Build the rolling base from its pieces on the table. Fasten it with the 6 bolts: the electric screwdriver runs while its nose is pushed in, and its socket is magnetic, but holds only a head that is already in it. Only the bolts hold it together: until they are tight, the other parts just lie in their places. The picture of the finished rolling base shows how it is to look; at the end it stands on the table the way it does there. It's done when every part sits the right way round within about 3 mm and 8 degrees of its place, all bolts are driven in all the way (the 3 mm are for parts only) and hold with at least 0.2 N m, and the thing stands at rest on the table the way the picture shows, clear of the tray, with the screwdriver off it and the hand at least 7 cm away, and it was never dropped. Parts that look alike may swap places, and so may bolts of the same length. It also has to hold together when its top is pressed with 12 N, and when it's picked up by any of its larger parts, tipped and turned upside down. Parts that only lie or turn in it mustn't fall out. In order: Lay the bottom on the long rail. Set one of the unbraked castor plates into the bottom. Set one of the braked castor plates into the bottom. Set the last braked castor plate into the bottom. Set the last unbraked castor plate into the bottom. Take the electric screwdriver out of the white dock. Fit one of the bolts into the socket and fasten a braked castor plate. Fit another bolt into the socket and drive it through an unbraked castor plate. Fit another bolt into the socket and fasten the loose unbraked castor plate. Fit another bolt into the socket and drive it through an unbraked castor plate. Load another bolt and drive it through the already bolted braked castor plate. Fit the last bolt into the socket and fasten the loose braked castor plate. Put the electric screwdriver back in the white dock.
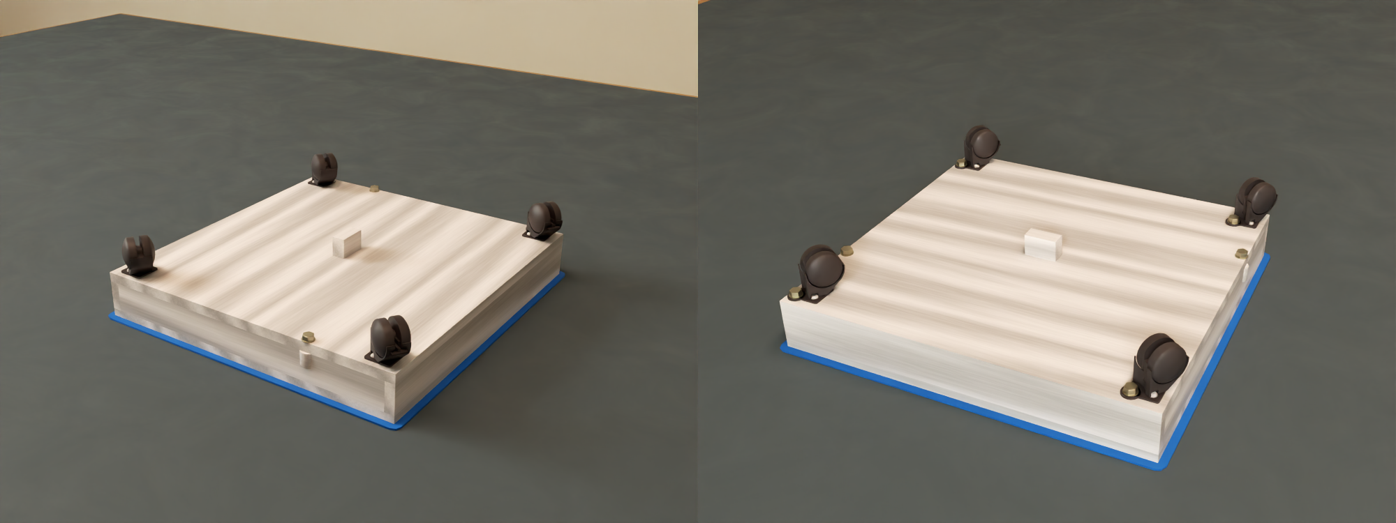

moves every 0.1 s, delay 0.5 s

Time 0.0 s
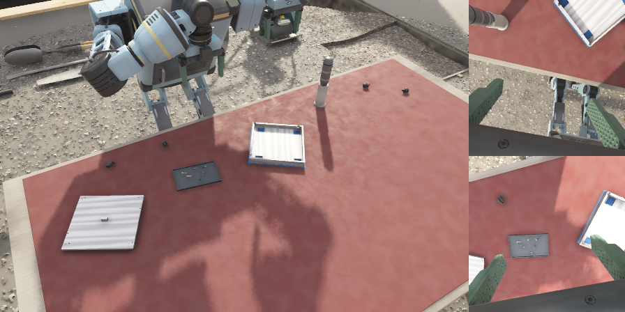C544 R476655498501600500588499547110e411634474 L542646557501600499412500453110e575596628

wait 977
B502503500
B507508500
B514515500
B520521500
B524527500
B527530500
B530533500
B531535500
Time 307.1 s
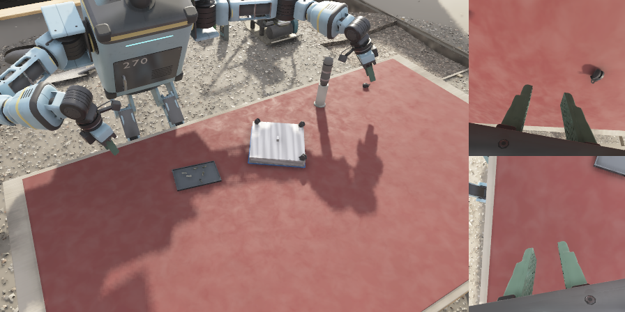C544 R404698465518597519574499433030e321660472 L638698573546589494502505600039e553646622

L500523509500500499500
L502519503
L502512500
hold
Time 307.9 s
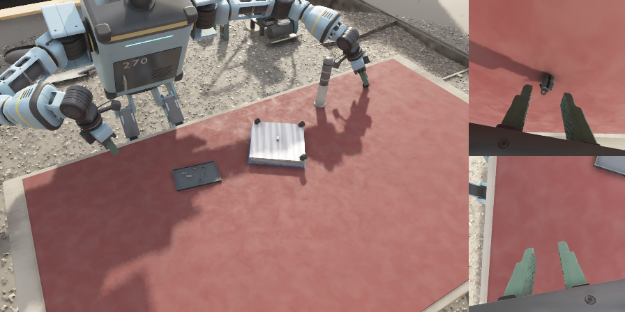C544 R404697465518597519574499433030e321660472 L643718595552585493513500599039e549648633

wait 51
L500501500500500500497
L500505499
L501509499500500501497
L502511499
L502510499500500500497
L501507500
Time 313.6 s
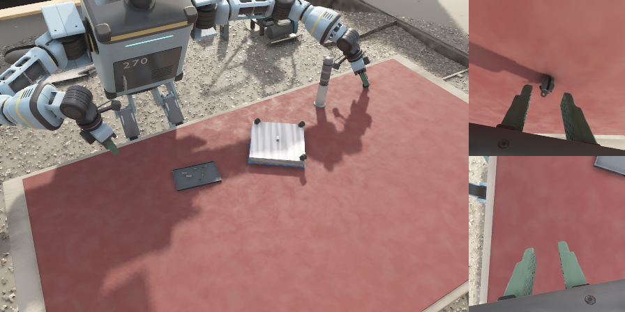C544 R404697465518597519574499433030e321660472 L643718595553585493513500599039e549649632

L501503501500500500497
hold
L500501499500500500497
hold
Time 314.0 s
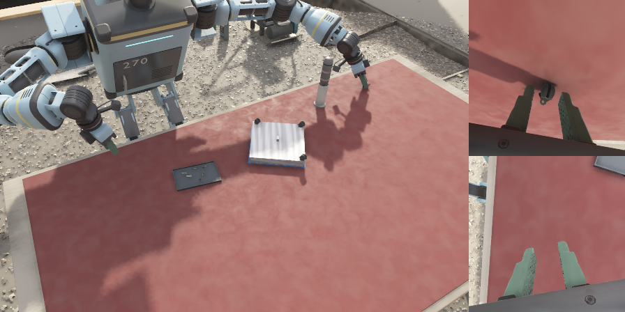C544 R404697465518597519574499433030e321660472 L644722595552585493513500599030e550650630

L500500500500500500497
hold
L500500500500500500497
L500500500
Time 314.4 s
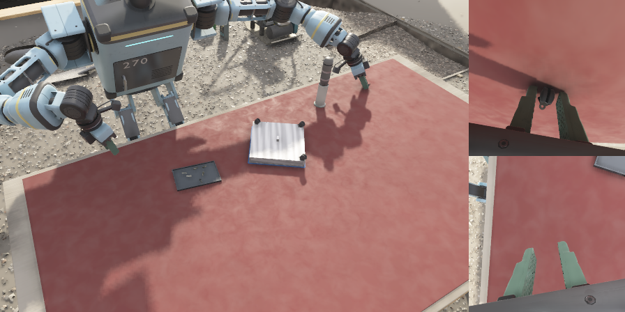C544 R404697465518597519574499433030e321660472 L644723595552585493513500599024e550650629

L500500500500500500497
hold
hold
hold
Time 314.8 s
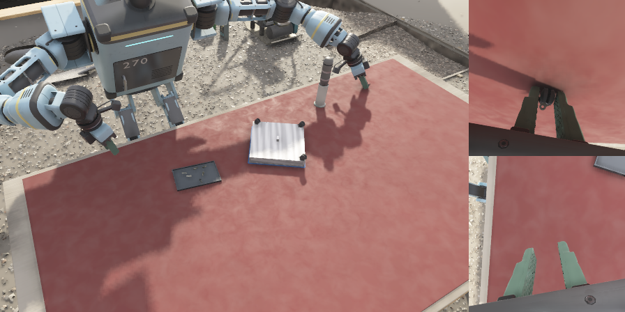C544 R404697465518597519574499433030e321660472 L644723595552585493513500599018e550651629

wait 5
Le498507503
Re499497500
Le499503501
hold
hold
hold
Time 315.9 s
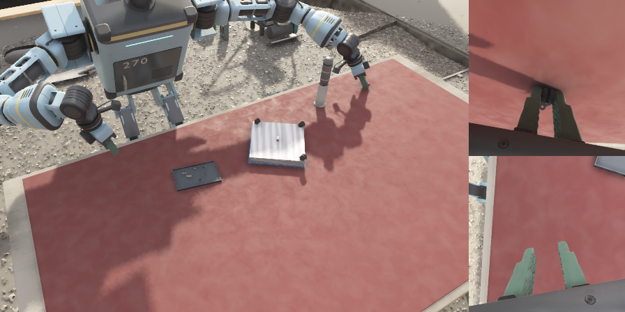C544 R404697465518597518574499433030e321660472 L644723595552585493513500599017e550651629

hold
hold
hold
hold
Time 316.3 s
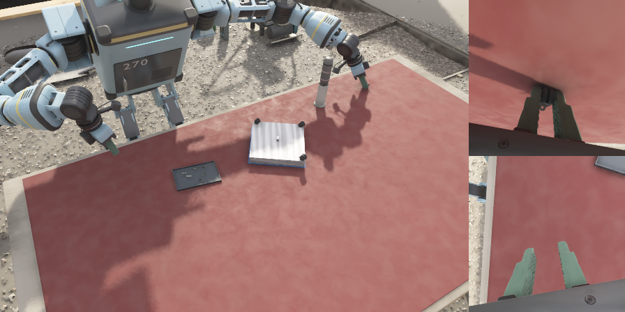C544 R403698465518597519574499433030e321661471 L644723595552585493513500599017e550652630

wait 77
L500499500
L500493500
L500483499
L497470497499499500500
L491459494497497500500
L486452490494493501500
L482451485491489502500
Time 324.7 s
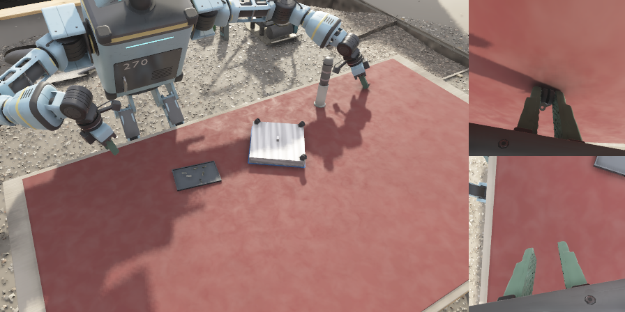C544 R404698465518597519574499433030e321661471 L644723595552585493513500599017e550652630

L479453479489486503500
L475457476487484503500
L471463473487482503500
L469466470487482504500
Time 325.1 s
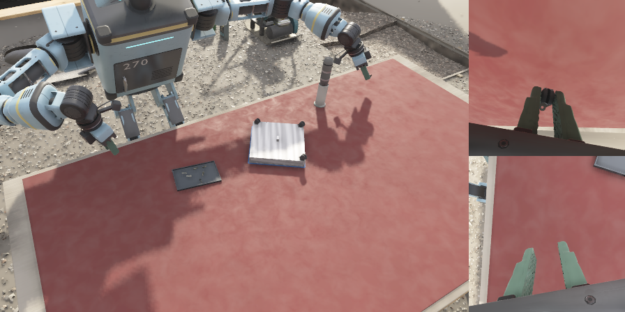C544 R404698465518597519574499433030e321661471 L642709593552585492510503599017e549648635

L467470466486482504500
L465474465486482504500
L463477464486482505500
L462479463486482505500
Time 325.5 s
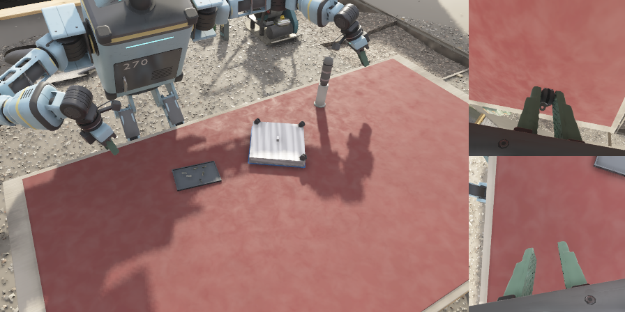C544 R404698465518597519574499433030e321661471 L632689584551585489488520597017e546644640

L461483462487482505500
L461486462487482505500
L461489463487483505500
L461491464487483506500
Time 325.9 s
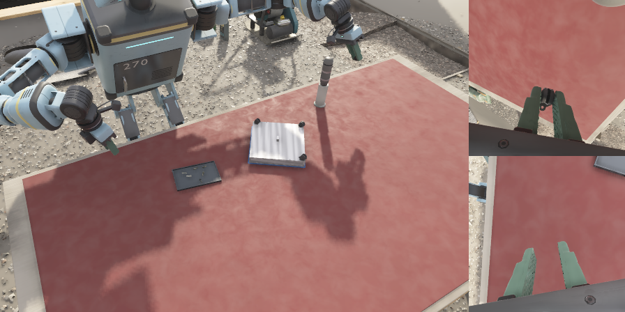C544 R404698465518597519574499433030e321661471 L617676570550585485462537585017e546643640

L460494463487482506500e509502476
L458497461487482506500
L458500460488482506500
L459502461488482506500e508505466
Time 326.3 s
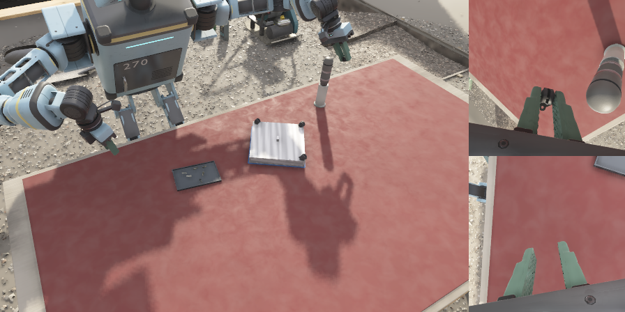C544 R404698465518597519574499433030e321661471 L600669554549585481439549563017e548644635

L461502461487482506500
L462503462487482507500
L461506462488482507500
L460507462488482507500e501507459
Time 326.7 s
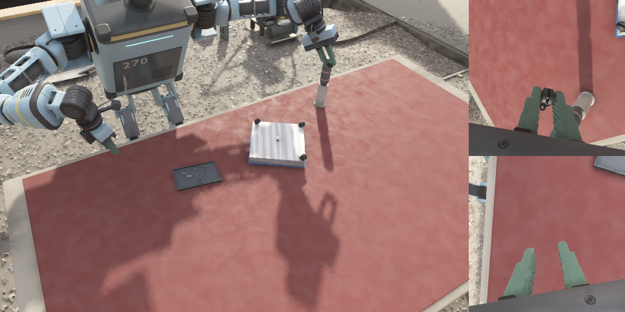C544 R404697465518597519574499433030e321660471 L583667538547585477422552534017e552646625

L458510463488483507500
L459513465488483507500
L460518465488482508500
L461521465488482508500e491514460
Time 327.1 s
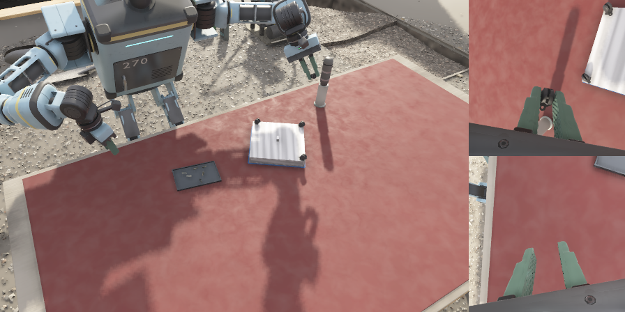C544 R404697465518597518574499433030e321660472 L566668522545585474412547502017e555648609

L462524466488482508500
L464526467488482508500
L465531468488482508500
L466535470488483508500
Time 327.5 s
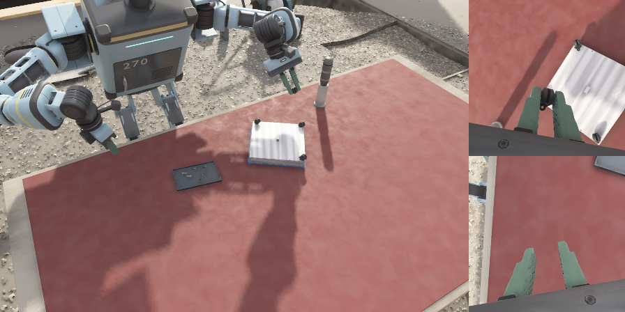C544 R404697465518597518574499433030e321660471 L548672506544585470411536472017e554653591

L470539473489484508500
L475543477491486507500e483526484
L482544483493490505500
L488541488495495502500
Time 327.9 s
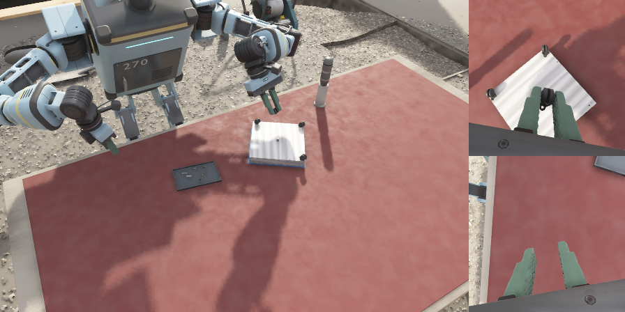C544 R404697465518597518574499433030e321661471 L533683492542585467419518444017e549660574

L494533494498498501500
L499523498
L501513500
hold
